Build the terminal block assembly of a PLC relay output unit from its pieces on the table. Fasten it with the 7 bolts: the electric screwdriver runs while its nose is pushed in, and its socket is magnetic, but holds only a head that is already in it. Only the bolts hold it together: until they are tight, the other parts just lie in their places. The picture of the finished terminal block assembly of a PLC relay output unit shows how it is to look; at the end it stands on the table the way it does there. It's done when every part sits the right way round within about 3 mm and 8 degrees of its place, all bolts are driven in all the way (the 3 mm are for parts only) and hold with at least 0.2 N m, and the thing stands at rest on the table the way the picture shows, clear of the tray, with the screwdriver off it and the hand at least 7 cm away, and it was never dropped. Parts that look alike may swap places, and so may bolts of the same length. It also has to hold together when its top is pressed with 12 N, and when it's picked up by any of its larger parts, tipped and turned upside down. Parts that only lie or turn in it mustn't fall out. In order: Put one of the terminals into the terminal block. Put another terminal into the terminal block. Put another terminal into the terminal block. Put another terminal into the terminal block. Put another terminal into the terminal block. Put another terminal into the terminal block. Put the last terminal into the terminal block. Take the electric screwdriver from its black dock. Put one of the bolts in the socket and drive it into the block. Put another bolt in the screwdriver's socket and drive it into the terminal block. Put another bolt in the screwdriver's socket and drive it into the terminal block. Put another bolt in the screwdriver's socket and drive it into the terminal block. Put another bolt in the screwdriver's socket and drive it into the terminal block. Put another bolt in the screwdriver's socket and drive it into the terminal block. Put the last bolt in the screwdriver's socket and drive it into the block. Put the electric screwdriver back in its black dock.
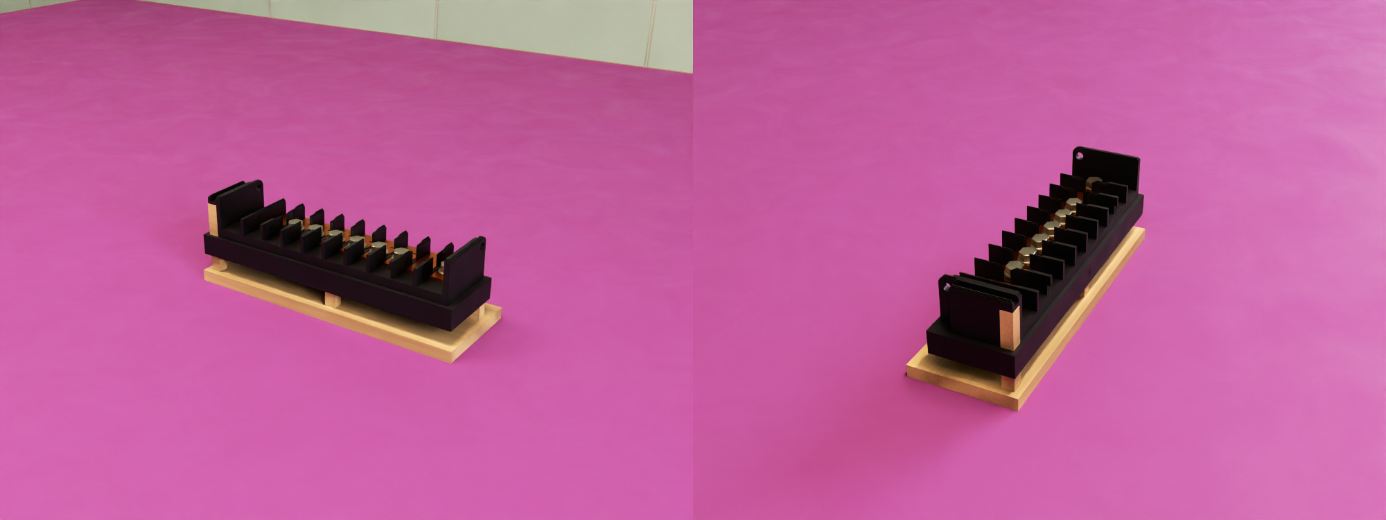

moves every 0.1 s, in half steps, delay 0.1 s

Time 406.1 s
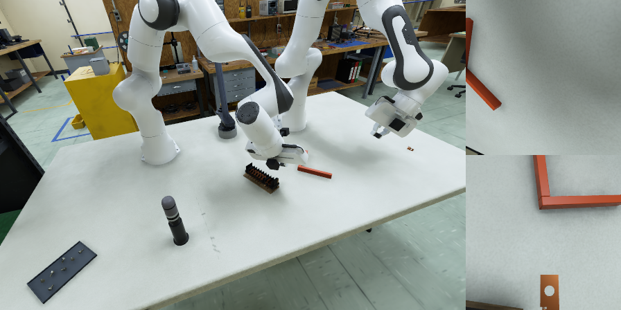C536 R536627404542587525578479442000e453504449 L638622436452587489587549506014e596493494

R443510484505516520500e491492508 L602524529512486469500
R441510485504516518500 L604524528512486469500
R444510485504516518500 L602524529512486469500
R446510484503516517500 L604522528512486469500
R455514488502512515500 L604522528510486470500e521522469
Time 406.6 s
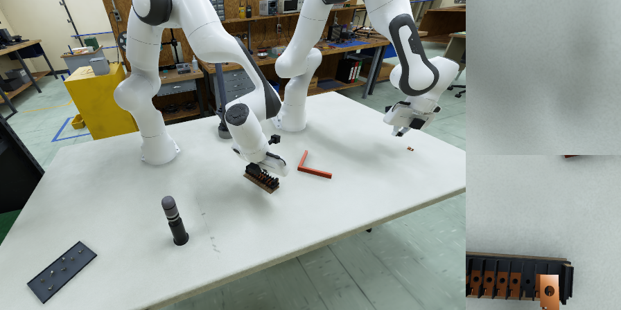C536 R520630400531592523570494429000e450502450 L666627444478597495595523522014e602497490

R466520490503508512500 L603522526509488469500
R480524494502506508500 L592524523508490471500
R489530497 L575528519505492478500
R496530500 L550534512502494485500
R500524500 L522540505502498492500
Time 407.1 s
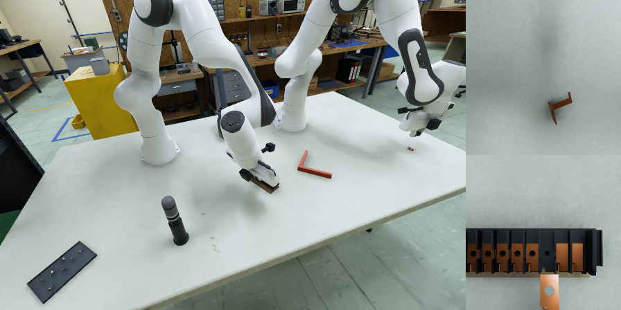C536 R515637399526594523567500426000e453504449 L688634450498600499595502532014e609504482

R502512499 L504532500
R500506500 L500516500
hold
hold
hold
hold
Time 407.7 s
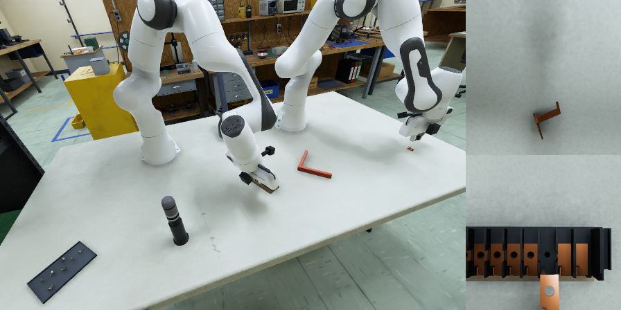C536 R515639398526594523567499426000e454505448 L688638450500600500595500532014e610507480

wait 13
R500502500
R501506502498500501500
R501510502499500503500
R502512503499500503500
R500512500
R503512501
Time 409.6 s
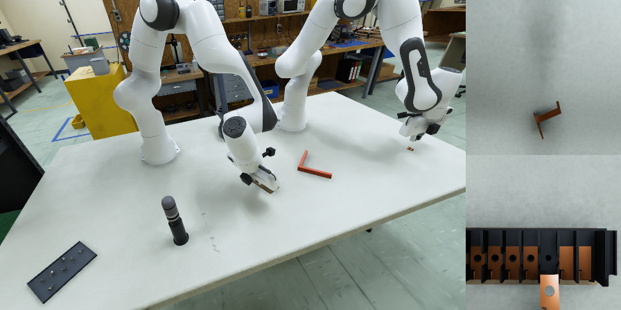C536 R515641399525594523567500426000e456507448 L688638450500600500595500532014e610507480

R502512499
R501512502
R501510502
R504510502506500494500
R504510502512502488500
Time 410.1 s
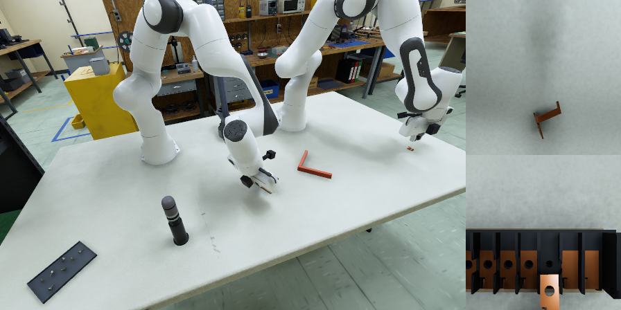C536 R516644399525594523567500426000e457509447 L688638450500600500595500532014e610507480

R504510502516502483500
R505510504516500481500
R504510502516500481500
R505508504517500482500
R505504504513500487500
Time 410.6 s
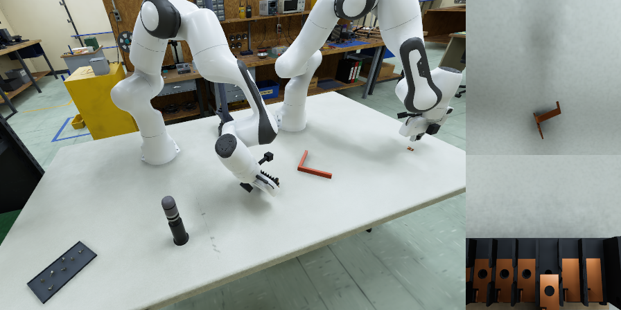C536 R517647400539585535567500426000e457511440 L688638450500600500595500532014e610507480

R503502505509500492500
R500502504504500495500
hold
hold
hold
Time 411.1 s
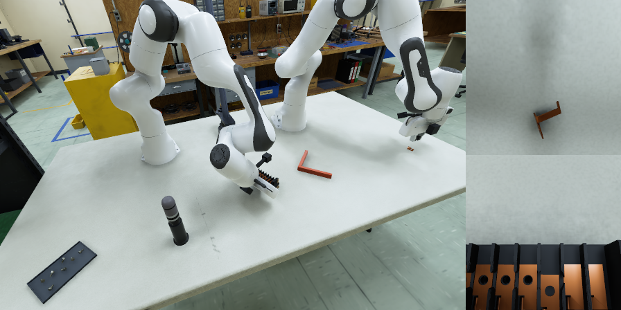C536 R518647401544581539567500426000e457512438 L688638450500600500595500532014e610507480

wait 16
R501500502
hold
R501500502500500500514
R501500502500500500508
hold
hold
hold
hold
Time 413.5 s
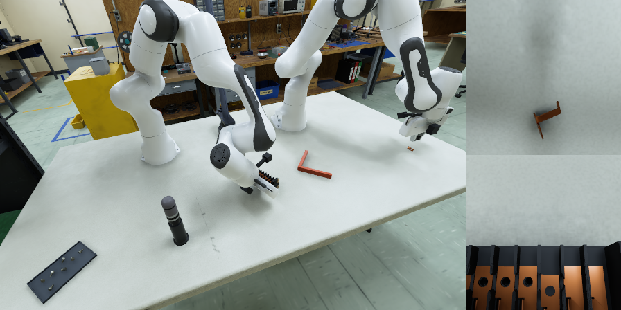C536 R518647401544581539567500425000e457512438 L688638450500600500595500532014e610507480

hold
hold
R498498497e504500507
R491496489498500504500
R487494487492500510500
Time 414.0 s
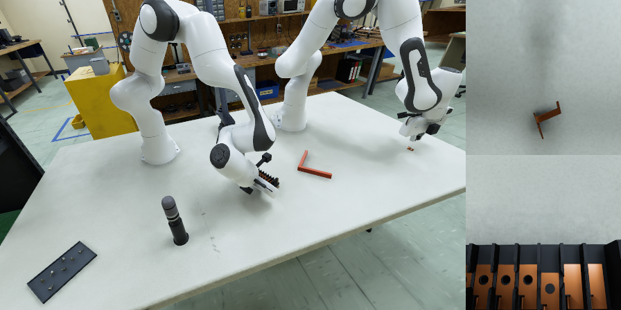C536 R516647400542582538567500425006e457512439 L688638450500600500595500532014e610507480

R491492489480500522500
R498492497469500533500
R503488498464498541500
R502488496462500542500
R502490496467500534500
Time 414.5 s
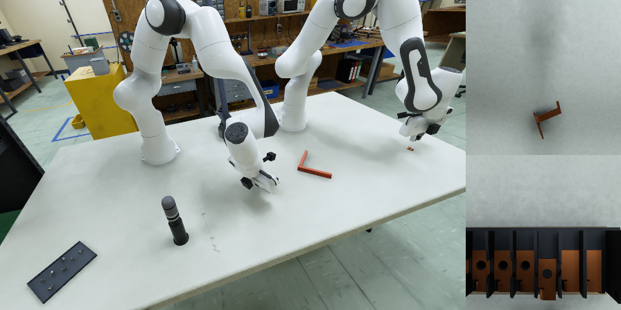C536 R516644398514598514566501425006e459510451 L688638450500600500595500532014e610507480

R502494499474498526500
R501496497482498516500
R503496501487500510494
hold
hold
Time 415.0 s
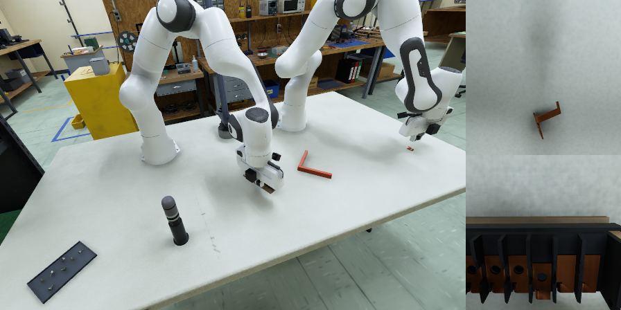C536 R516643398502600502567500425000e462511460 L688638450500600500595500532014e610507480

hold
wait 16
R503502505
R510502513
R511502514503498501500
R508500509
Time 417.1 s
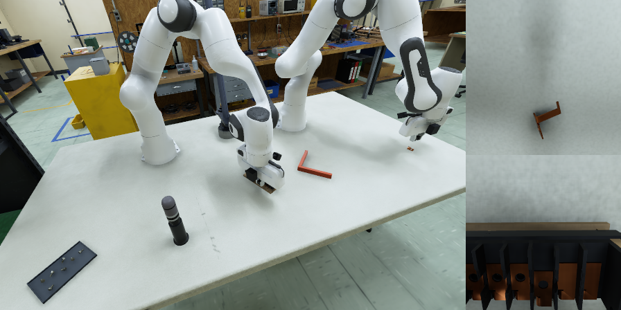C536 R518643400502600503567500426000e462511460 L688638450500600500595500532014e610507480

R505500504500500500500
R505500504
hold
hold
R495494496
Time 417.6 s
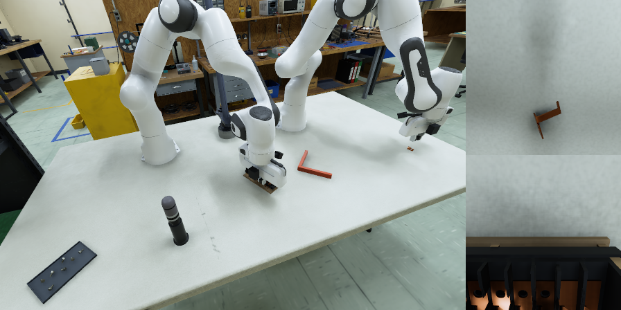C536 R518643401502600502567500426000e462512461 L688638450500600500595500532014e610507480

R488488488
R488488488
hold
hold
hold
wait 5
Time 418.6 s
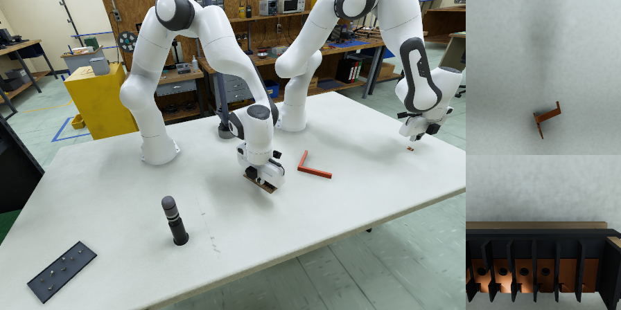C536 R516642399502600503567500426000e461510460 L688638450500600500595500532014e610507480

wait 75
L499500498500504500500
L501500497501518502500
L502500496500534504500
L502500496502548508500
L500500496504556510500
L501500494502560511500
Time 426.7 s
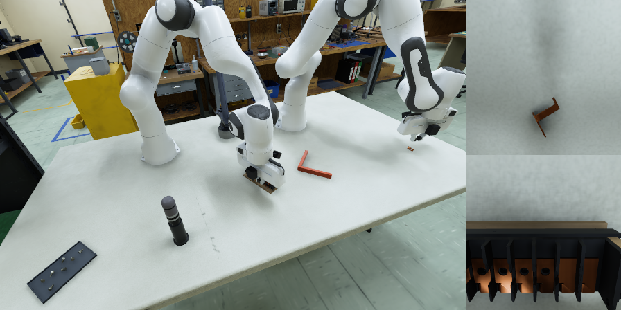C536 R516642399502600503567500426000e461510460 L688638449496600502600504503014e613507481

L502500496502560511500
L502502496500560512500
L501500494500560512500
L502500496500560512500
L501500494498560513500
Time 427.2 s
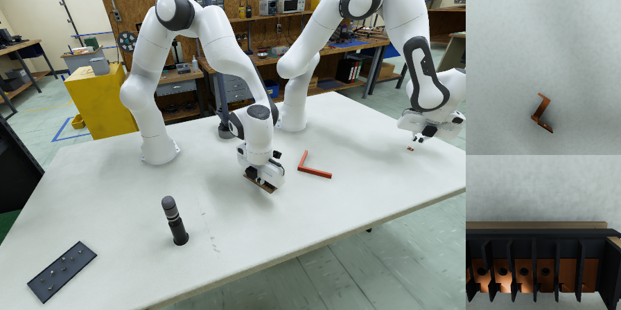C536 R516642399502600502567500426000e461510460 L689638448488599508585514448014e616509483

L501502494498558513500
L501500494498558513500
L501500494498560513500
L502500496498560515500
L501502494498558515500e510510496
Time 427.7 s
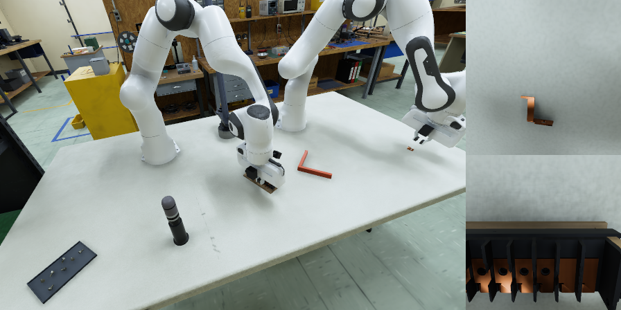C536 R516642399502600502567500426000e461510460 L689639446483597515541521411014e620511484

L502500496498558515500
L501500494496558517500
L502500496496558517500
L501500494496558517500
L503500493497558518500
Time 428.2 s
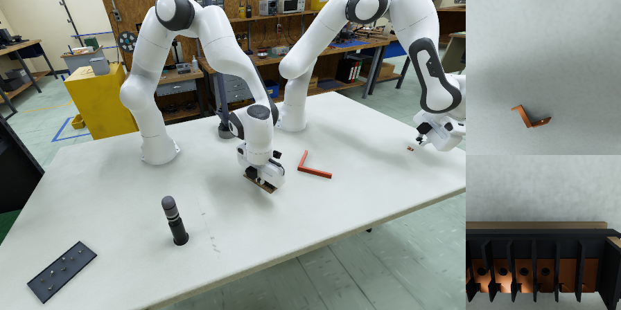C536 R516642399502600502567500426000e461510460 L689639445479595523484520403014e623514484

L504500495497558518500
L501502494495558519500
L502500496495558519500
L502502496496556521500
L501508497495552519500
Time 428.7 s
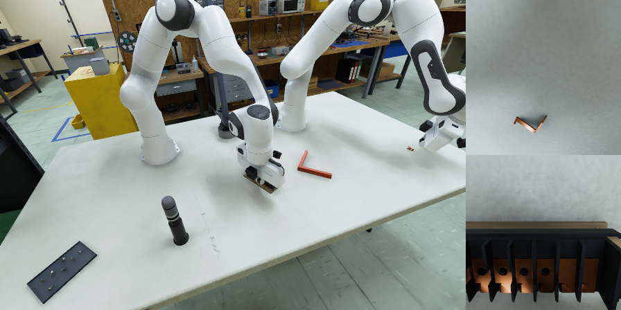C536 R516642399502600502567500426000e461510460 L690639444478592532432509427014e626517484

L499516503498542515500
L493526507499524510500
L491532512
L496520509500500500500
hold
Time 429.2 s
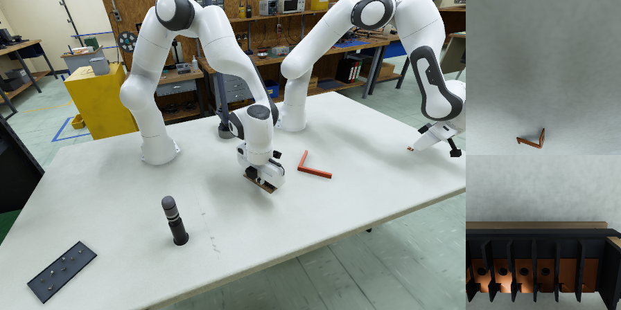C536 R516642399502600503567500426000e461510460 L689645445478590536415500447014e629520484

hold
hold
hold
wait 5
L498504504
L495512510
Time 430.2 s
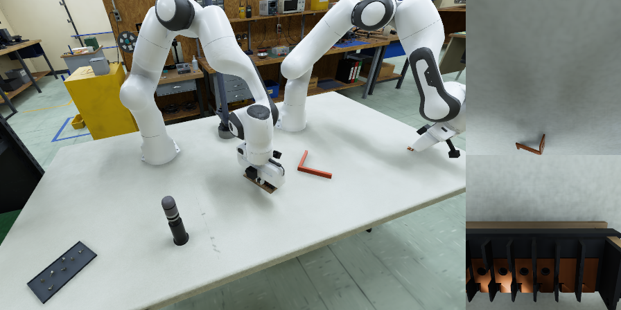C536 R516642399502600503567500426000e461510460 L689645445478591536415501447014e629520484

L494518513
L495518510
L497514507
hold
L498504501
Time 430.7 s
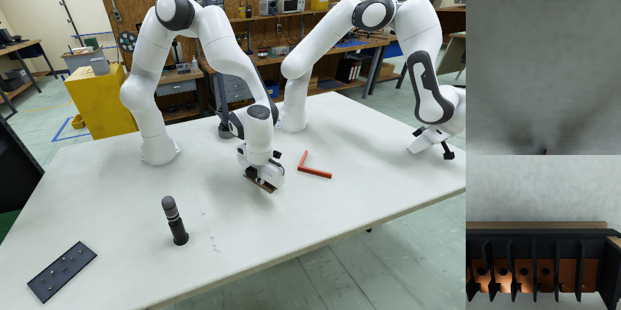C536 R516642399502600503567500426000e461510460 L688648448478591536415501447014e630521484

hold
L498502501499500498486
hold
hold
hold
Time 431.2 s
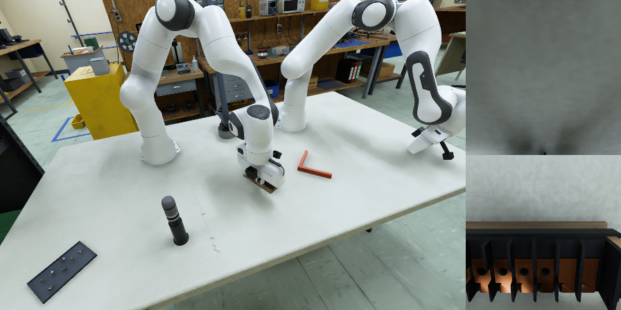C536 R516642399502600503567500426000e461510460 L688649448479591536415501447014e629521484

hold
hold
hold
hold
hold
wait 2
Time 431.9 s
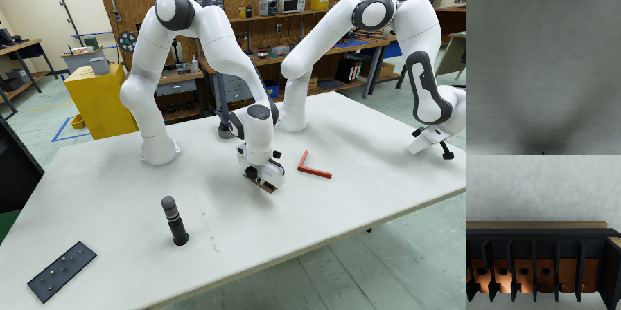C536 R516642399502600503567500426000e461510460 L688649448479591536415501447001e629521484

hold
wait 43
R500494500 L500498500
R500470500500498500500 L500488500
R506446501501490497514e470470509 L500476500
R518442506504470495512 L500466500
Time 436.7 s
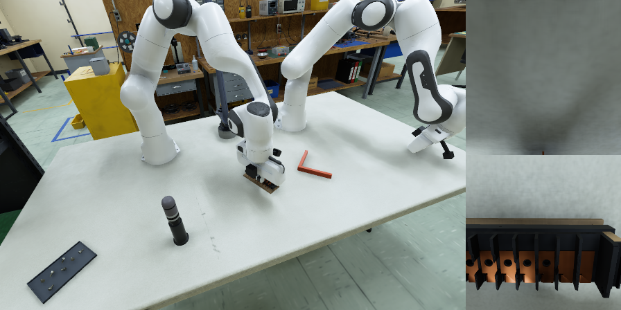C536 R517636399503600503569500428000e457507461 L688646448479591536415501447001e628519485

R523456511506450494500 L497464499499500503500
R528468511505440492500 L492466498499498503500
R531476512505436490500 L485468498500496504500
R532478511504438488500 L472472493500492507500
R532480511504440488500 L461476491501490509500
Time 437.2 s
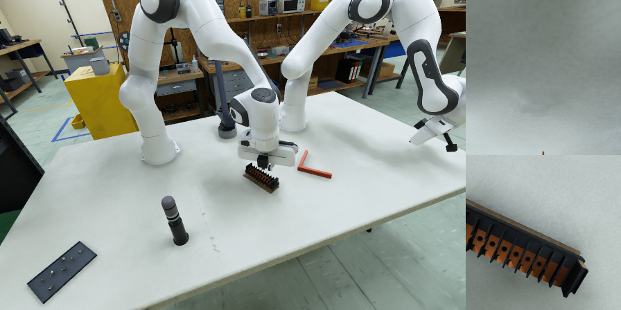C536 R525626403508599511598494479012e452503457 L683637447474590534418497443001e625514487

R533480512503440486500 L452480490500488512500
R531482512505440485500 L446482489498486513500
R531482512504440483500e498500489 L444484490499484514500
R531482512503440482500 L443484488501484513500
R531482512503440482500 L444486490501486513500
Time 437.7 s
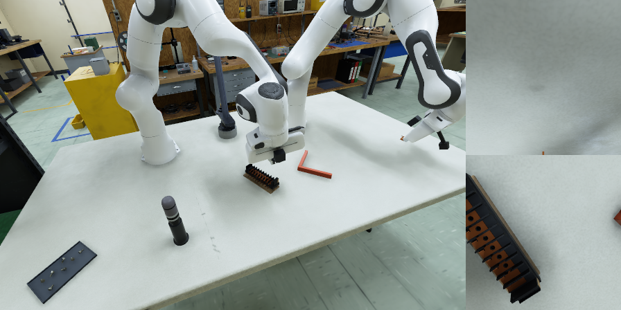C536 R533622406513597519593481530012e451502453 L670633444461587530426490434001e621509489

R529480508500442481500 L443484488501486513500
R531480509501442478500 L444486490499486514500
R531482512501442478500 L445484487499486514500
R531482512500442477500 L446484489502486515500
R532482513499442475500 L445484487502486515500
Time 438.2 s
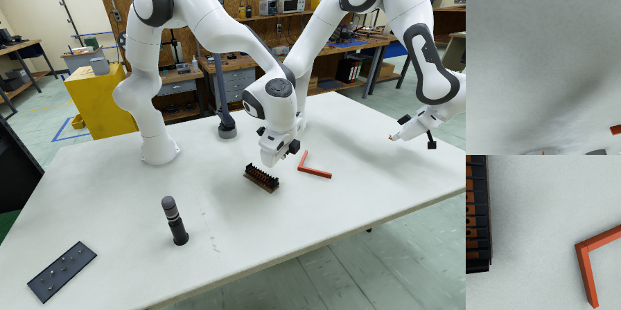C536 R541617409518594528558466574012e450503449 L655629441447581525436482425001e618506490

R530482510499444475500 L444486490501486513500
R530482510498444473500 L443486488501486513500
R531482512497444472500e505504492 L444484490502486515500
R531482512497444472500 L446482489502486515500
R529482513496446470500 L446482489502486515500
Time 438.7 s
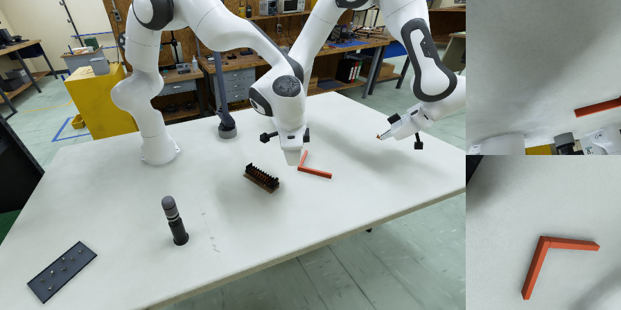C536 R549612412524590537502461592012e451504446 L640624438434573519450476417001e614503492

R528482511494448468500 L443486488502488515500
R529482513494448468500 L446486489502486515500
R530482510493448466500 L446484489502486515500
R530480510495448465500 L446484489502488515500
R528482511494448464500 L446484489502488515500
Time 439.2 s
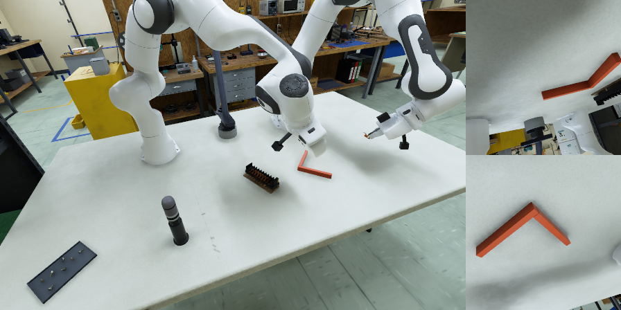C536 R558607415530583547442477578012e452506442 L624620435423562511465472411001e611501492

R528482511493450462500 L447484490503488517500
R528480511491452463500e506508494 L446484489505488516500
R528480511490452461500 L446484489505488516500
R529482513492452460500 L446484489502488515500
R527484509491454459500 L446484489502488515500
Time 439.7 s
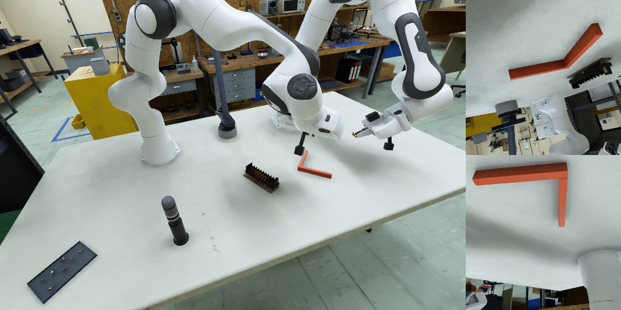C536 R565602418534577554412506547012e453508439 L610616432414552505478472407001e608499493

R529482508490456457500 L446484489505490516500
R530482510490456457500 L446484489505490516500
R528484511490456457500 L446484489505490516500
R529484513489458455500 L447484490503490517500
R530488514488460458500 L453486492504490514500
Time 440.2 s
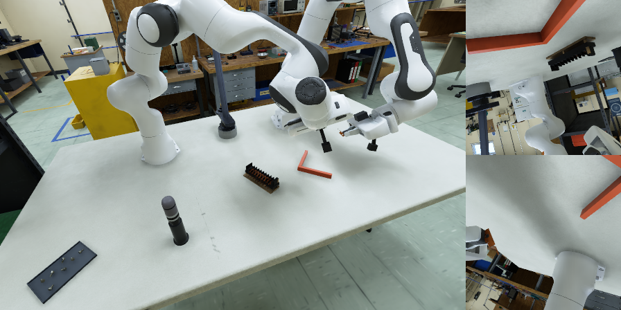C536 R573598421539567563413550501012e455512435 L594612429407537498492474404001e605497493

R532498525491466463500 L460488492503492512500
R533512531494474471500 L467490492502494511500
R527522533497486483500 L476494496502494508500
R520524528 L485494498
R509516515 L492496498499498503500
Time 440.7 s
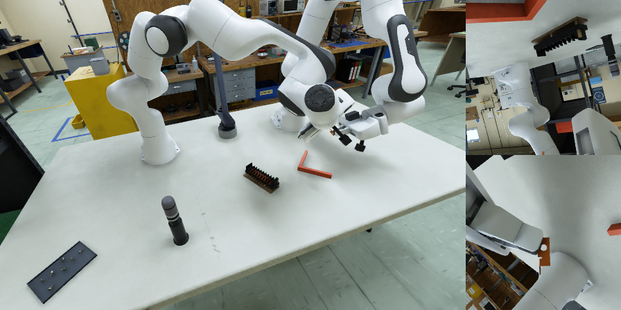C536 R580601428540563567424564485012e459517433 L588610427405531494498475403001e603496493

hold
hold
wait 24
R501500502
R505506509
R510514517
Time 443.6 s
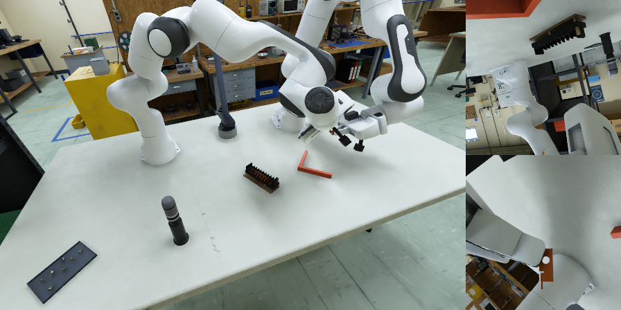C536 R581602429540563566424564485012e460518433 L587609427405531493499475403001e603496493

R512516519500498500500
R510514513e512508509
R508510509499500498500
R506510510
R504508507
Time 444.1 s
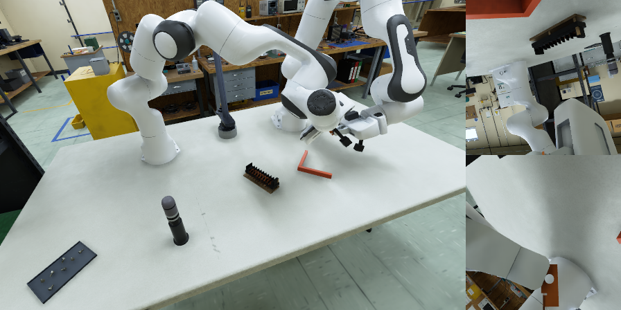C536 R583605433540563567425564485012e462520435 L587609427405531493499475403001e603496493

R504506507
hold
hold
hold
hold
R500500500
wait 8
R500500500500500500488
hold
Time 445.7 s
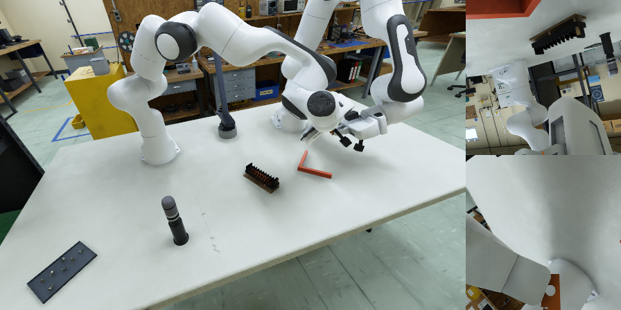C536 R584606434540563567425564485012e463520435 L587609427405531493499475403001e603496493

hold
hold
hold
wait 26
L500500500500500500514
L500500500500500500513
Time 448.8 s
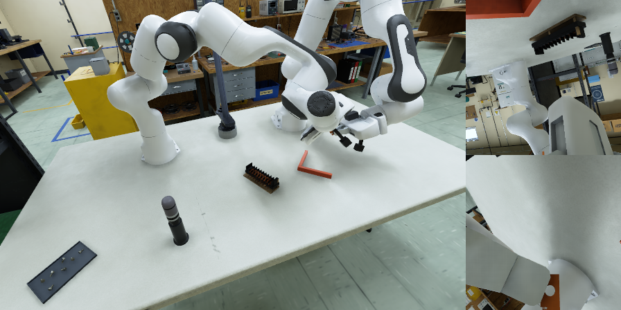C536 R584606434540563567425564485000e463520435 L587609427405531493499475403001e603496493

hold
hold
L501500502
L510498501
L523494502
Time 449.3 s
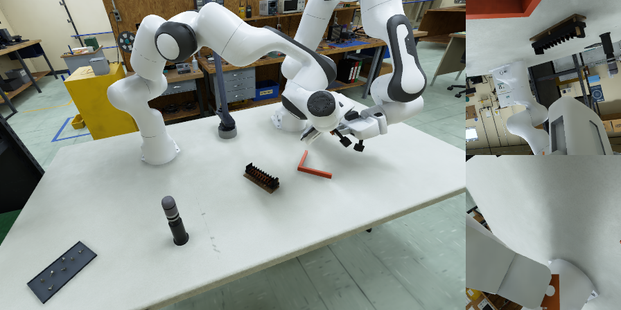C536 R584606434540563567425564485000e463520435 L588609428405531493499475403014e603496493

L527492502
L524492501
R492502498505508509500 L522492501
R482506494509518518500 L523492502
R471510492512530528500 L527492502502500499500
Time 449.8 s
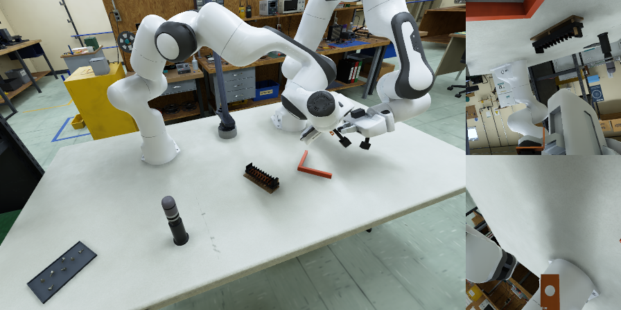C536 R582607433540563566420559492000e462519435 L595607428405531493499475403014e605497494

R463512493516538537500 L532490502502500499540
R460512492516542542500 L527484502506500494540
R460514492517542543500 L521480504513502487540
R459514490518544541500 L510478505516502481540
R459512490518544541500 L501482506517500478529
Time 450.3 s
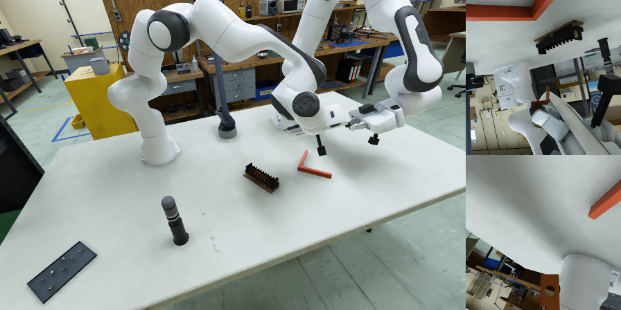C536 R571610431541568561409525534000e458513438 L601603429408539497496483401048e601494497

R458510493518544541500 L496482505519500477500
R459512490517544539500 L494484506519500477500
R459514490517544539500 L496482505517498478500
R457514491517546539500 L496482505517496478500
R457514491516546537500 L496482505516496476500
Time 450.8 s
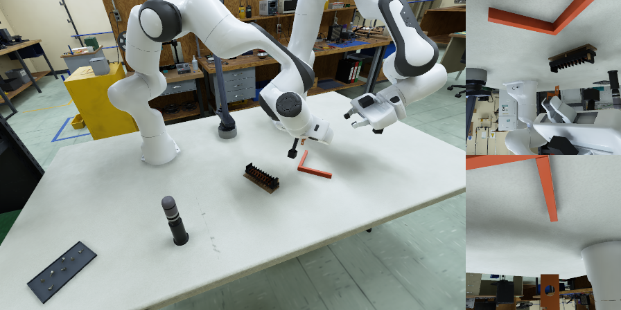C536 R561613429540572556427489567000e453507441 L600599430417556502497499400062e589489502

R458512493516546537500 L494484506515496474500
R457514491516548537500 L496484505515494474500
R457512491517548534500e487484517 L496482505516494476500
R458514488517548534500 L496482505513492475500
R459512490517550534500 L497484507513492475500
